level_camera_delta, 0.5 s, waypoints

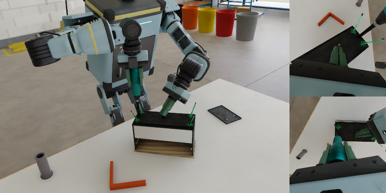R -65 408 871, 0 100 -2, 100 0 2, 36. L 39 539 846, -58 74 -34, -51 0 86, 2. Base. Camera 716, -3 48 88, 100 7 0

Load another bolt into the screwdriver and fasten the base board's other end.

R500494500501500501464 L500504499501500500498 B500500500
